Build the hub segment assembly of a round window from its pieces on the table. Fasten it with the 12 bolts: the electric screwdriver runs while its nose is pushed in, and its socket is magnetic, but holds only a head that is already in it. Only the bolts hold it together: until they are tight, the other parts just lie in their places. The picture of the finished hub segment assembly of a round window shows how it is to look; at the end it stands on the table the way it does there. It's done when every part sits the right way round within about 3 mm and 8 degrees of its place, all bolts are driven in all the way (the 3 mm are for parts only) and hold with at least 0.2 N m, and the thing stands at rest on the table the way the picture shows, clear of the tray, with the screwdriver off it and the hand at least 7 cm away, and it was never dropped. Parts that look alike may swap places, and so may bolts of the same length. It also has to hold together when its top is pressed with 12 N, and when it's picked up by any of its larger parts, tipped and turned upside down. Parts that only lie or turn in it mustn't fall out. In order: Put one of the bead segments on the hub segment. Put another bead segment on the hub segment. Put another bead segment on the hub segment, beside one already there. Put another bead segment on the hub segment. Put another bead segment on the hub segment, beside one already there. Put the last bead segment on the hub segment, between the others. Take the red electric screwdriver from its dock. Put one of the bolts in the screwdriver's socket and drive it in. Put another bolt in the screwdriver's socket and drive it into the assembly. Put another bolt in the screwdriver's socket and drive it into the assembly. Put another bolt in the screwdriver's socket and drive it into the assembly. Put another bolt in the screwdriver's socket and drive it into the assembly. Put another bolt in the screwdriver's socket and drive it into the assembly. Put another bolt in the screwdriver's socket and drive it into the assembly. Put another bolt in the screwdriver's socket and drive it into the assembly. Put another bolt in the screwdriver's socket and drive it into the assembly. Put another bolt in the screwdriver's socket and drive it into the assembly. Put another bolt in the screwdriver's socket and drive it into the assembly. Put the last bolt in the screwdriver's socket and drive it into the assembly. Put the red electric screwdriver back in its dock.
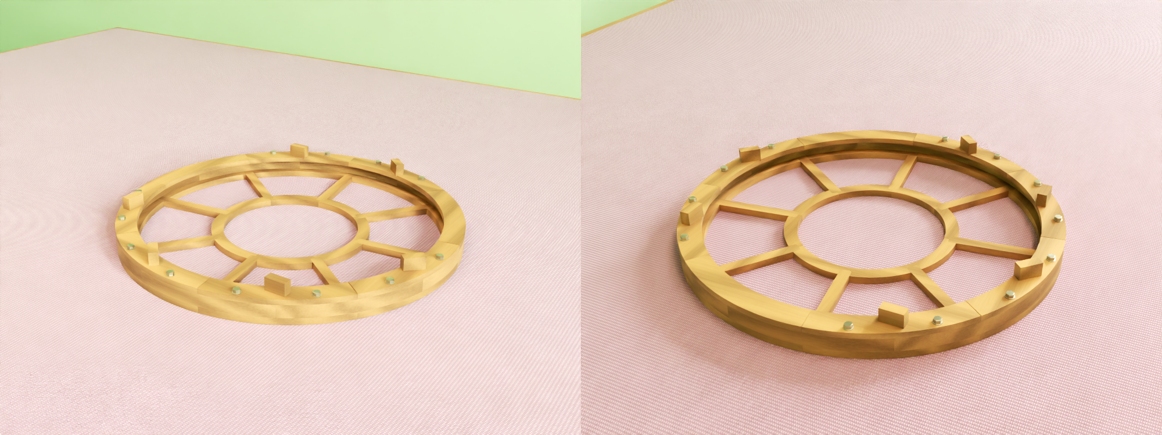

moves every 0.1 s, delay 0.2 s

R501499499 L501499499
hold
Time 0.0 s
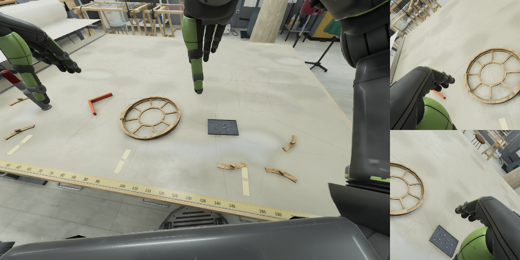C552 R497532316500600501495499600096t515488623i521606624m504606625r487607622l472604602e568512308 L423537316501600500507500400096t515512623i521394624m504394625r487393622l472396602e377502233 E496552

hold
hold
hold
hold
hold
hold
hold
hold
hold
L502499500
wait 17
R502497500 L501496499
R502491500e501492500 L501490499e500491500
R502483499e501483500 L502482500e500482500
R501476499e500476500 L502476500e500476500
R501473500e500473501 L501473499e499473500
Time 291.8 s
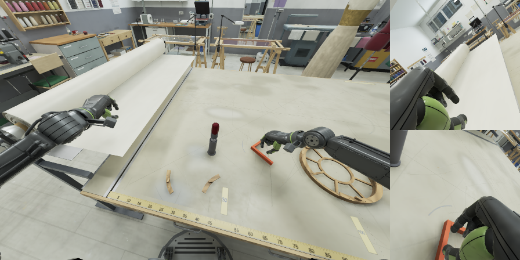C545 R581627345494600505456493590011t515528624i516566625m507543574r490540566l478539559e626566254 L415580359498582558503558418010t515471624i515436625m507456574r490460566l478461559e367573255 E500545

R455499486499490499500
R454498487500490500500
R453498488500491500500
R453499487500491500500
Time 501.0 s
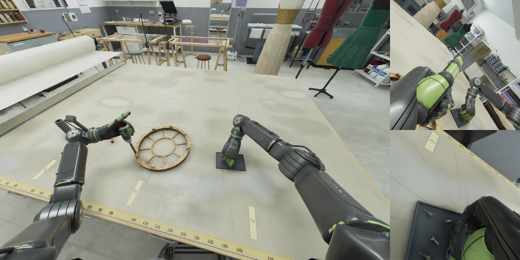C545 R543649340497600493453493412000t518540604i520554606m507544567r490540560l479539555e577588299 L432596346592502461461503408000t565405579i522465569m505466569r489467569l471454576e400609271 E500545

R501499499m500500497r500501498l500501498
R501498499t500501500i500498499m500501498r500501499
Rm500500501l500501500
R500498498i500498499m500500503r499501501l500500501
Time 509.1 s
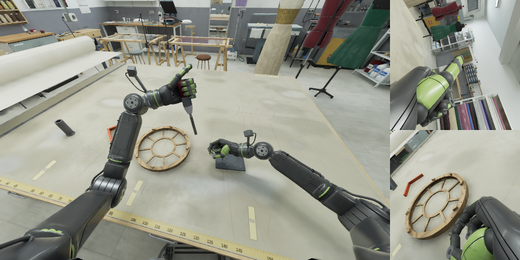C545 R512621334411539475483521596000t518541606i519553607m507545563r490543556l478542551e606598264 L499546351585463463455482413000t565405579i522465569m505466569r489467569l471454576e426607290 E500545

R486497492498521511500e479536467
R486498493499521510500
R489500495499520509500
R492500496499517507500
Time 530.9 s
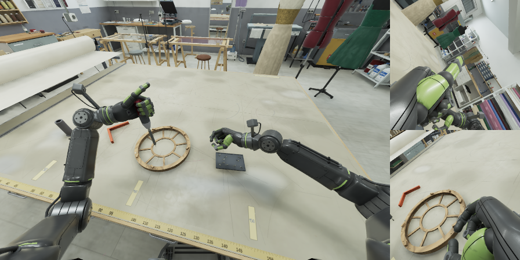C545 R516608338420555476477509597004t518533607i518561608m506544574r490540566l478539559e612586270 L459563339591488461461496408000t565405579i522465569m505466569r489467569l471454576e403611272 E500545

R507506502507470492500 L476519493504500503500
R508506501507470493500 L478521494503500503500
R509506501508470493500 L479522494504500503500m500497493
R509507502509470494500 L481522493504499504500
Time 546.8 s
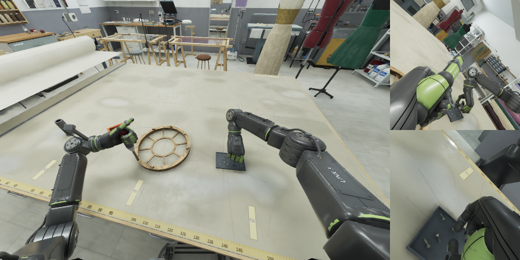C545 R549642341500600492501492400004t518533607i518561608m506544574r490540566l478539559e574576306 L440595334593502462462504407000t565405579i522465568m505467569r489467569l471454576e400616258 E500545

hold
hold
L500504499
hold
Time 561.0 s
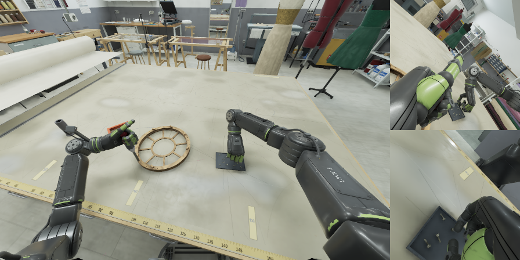C545 R549642341500600492501492400004t518533607i518561608m506544574r490540566l478539559e573576306 L439597334593502462462504408000t565405579i522465568m505467569r489467569l471454576e402617259 E500545

R508511500500495500500 L500499500
R507509499501496500500 L500498499
R503505499 L500497499
R501502499 L500497499
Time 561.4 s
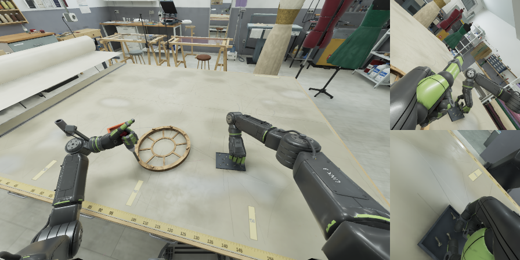C545 R552648341501600492509492401005t518533607i518562608m506544574r490540566l478539559e572578305 L440596334593502462462503408000t565405579i522465568m505467569r489467569l471454576e402617259 E500545

R501502499
R501502499
R500502498
R500503498t499500500
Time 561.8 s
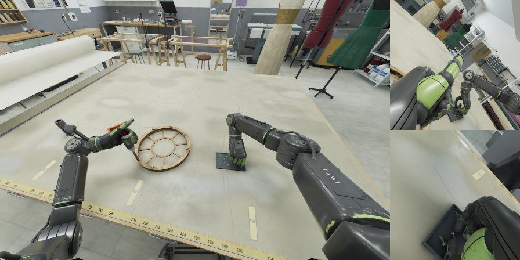C545 R552649341501600493509492401005t518533606i518562608m506544574r490540566l478539559e572579305 L440596334593501462462503407000t565405579i522465568m505467569r489467569l471454576e402617258 E500545

R501504498
Rt499499500
hold
Rt500499500i500499499
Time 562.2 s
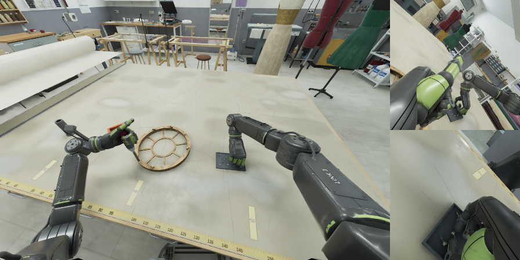C545 R552649342501600494509493401004t518534606i518561608m506544574r490540566l478539559e572579305 L440596334593501462462504408000t565405579i522465568m505467569r489467569l471454576e403617259 E500545

Rt500502499i500496498m500500499r500500499l500500499
Rt501505498i501494497m500500497r500500497l501500497
R501503498t501505498i501494497
Rt501504499m500500497r500500497
Ri500497500m500500497r500500497l501501497
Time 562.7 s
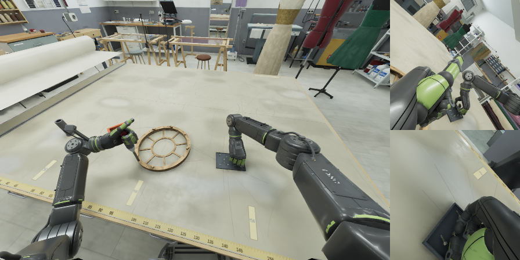C545 R552650342501600494509493401000t518538604i519557606m506544572r490540564l479539558e572579305 L440596334593501462462503408000t565405579i522465568m505467569r489467569l471454576e402617259 E500545

Rm500500497
Rt500501501m500500497r500500497
Rt500503500i500498500m500500497r500501497l500500498
Ri500497500m500500497l500500498
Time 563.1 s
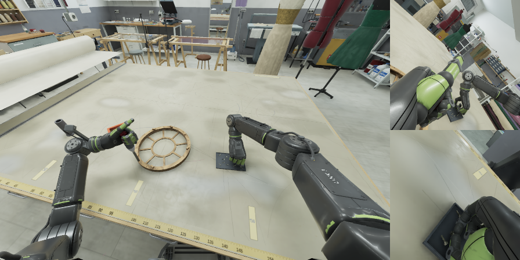C545 R552650341501600493509493401000t518540603i519554605m506544568r490540560l479540554e572579305 L440596334593501462462503407000t565405579i522465568m505467569r489467569l471454576e402617259 E500545

R501500499t500504499m500500497r500501498l500500498
R500499499r500501498l500501498
R500499499i501496499m500501498
R500498499r499501499
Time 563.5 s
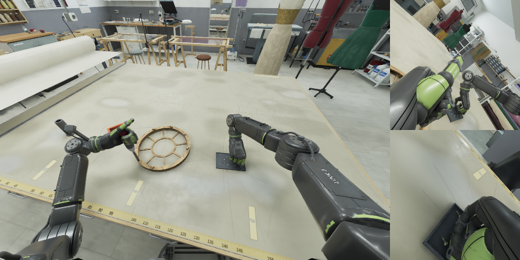C545 R553650341501600493509493401000t518541604i519554606m506544565r490541558l479540552e571579305 L440596334593501462462503408000t565405579i522465568m505467569r489467569l471454576e402617259 E500545

Rt500501500i500498499m500501500r499501500l500501500
R501497499m500500502r500501501l500500501
Rt500502500i500498499l500500502
R501495499t501503499i501497499
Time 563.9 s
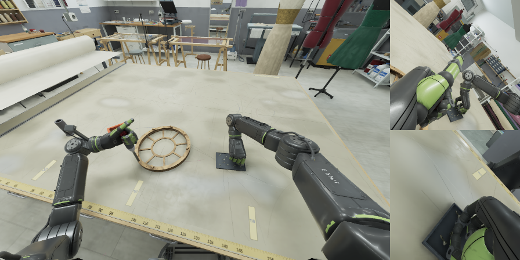C545 R552649341501600493509493401000t518541604i519554607m506545563r490542557l478541551e571579305 L440596334593501462462503407000t565405579i522465568m505467569r489467569l471454576e402617259 E500545

R500491498t501504499
R500487498i501496498l500500499
R501487498t500505497i500495497m500500499
R501490498t500505497i500494497r499500499
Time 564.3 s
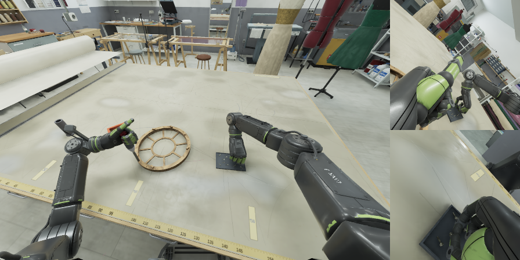C545 R552646341501600493509493401000t518541605i520554607m506544565r490542558l478541553e573578305 L440596334593501462462503407000t565405579i522465568m505467569r489467569l471454576e402617258 E500545

R501495498i501494497m500500498l500501499
Rr500501498
hold
Rt501506497m500501499
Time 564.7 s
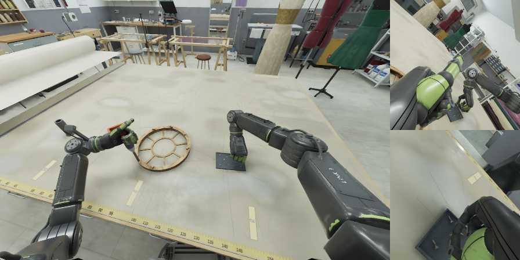C545 R552643341501600493509493401000t518541605i519553607m507544564r490542557l478542552e575577305 L440596334593501462462503408000t565405579i522465568m505467569r489467569l471454576e402617258 E500545

hold
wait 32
R500498499 L502498499500500501500
R499496499500504501500 L510500503497500506500
R496494499500509501500e501496501 L520502509494500512500
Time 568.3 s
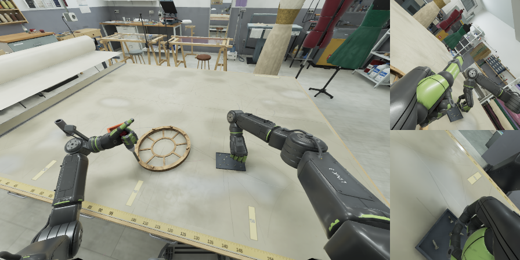C545 R552643341501600493509493401000t518541605i519553607m506545563r490543556l478542551e575577305 L440596334593501462462503408000t565405579i522465568m505467569r489467569l471454576e402617258 E500545

R494493498500516500500 L525505512492500515500
R492491498500521500500 L525506512492500515500l500501498
R491490498500523500500 L525508511492500515500
R491490498500524500500 L524509511492499515500
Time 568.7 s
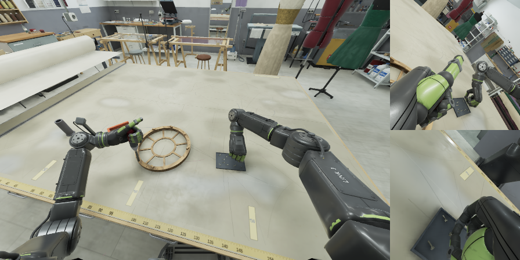C545 R550641341499600493491493401000t518541605i519553607m506545563r490543556l478542551e577576304 L448599338591513461462488408000t565405579i522465568m505467569r489467569l471454576e400614263 E500545

R491490497500524501500 L523511512492499516500
R491489497500524501500 L522512511492500515500
R491489497500523500500e517498492 L516502509495500510500
R491490497500523500500i501494496 L511489506
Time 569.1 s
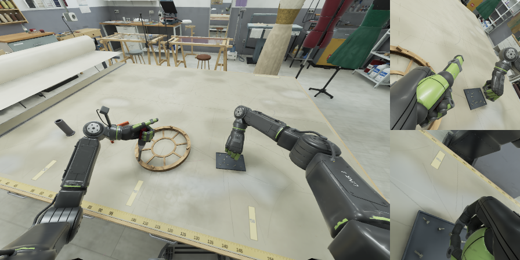C545 R546637340497600493460492409000t518541605i519553607m506545563r490543556l478542551e582576302 L457604343587526459467471410000t565405579i522465568m505467568r489468569l471455576e400611269 E500545

R490490496500524501500 L513476505500499499500
R489490496500524501500 L518467506500499496500
R489489497500524500500 L523462506500499492500
R490490497500523500500 L525461505500499487500
